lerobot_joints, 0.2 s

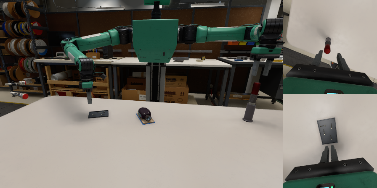R joints 69 57 -87 103 -104 78 -66, 555 -323 851, 1 0 -100, 92 40 1, 8. L joints 98 87 -96 105 -89 91 -147, 473 554 1027, 0 -1 -100, 27 -96 1, 50. Torso joints 662. Base. Camera 1291 103 1170, -93 -16 -33, -17 99 0
{"right_j1.pos": 69.5, "right_j2.pos": 57.0, "right_j3.pos": -87.4, "right_j4.pos": 102.7, "right_j5.pos": -104.4, "right_j6.pos": 77.9, "right_j7.pos": -66.4, "right_grip.pos": 7, "left_j1.pos": 98.0, "left_j2.pos": 86.8, "left_j3.pos": -96.0, "left_j4.pos": 104.5, "left_j5.pos": -88.7, "left_j6.pos": 91.3, "left_j7.pos": -146.9, "left_grip.pos": 45, "t1.pos": 661.8, "forward.pos": 0.0, "left.pos": 0.0, "turn_left.pos": 0.0}

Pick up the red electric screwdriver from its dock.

{"right_j1.pos": 69.5, "right_j2.pos": 57.0, "right_j3.pos": -87.4, "right_j4.pos": 102.7, "right_j5.pos": -104.4, "right_j6.pos": 77.9, "right_j7.pos": -66.5, "right_grip.pos": 8, "left_j1.pos": 96.5, "left_j2.pos": 87.2, "left_j3.pos": -96.7, "left_j4.pos": 103.9, "left_j5.pos": -89.6, "left_j6.pos": 89.3, "left_j7.pos": -147.9, "left_grip.pos": 45, "t1.pos": 661.8, "forward.pos": -0.1, "left.pos": 0.1, "turn_left.pos": 0.0}
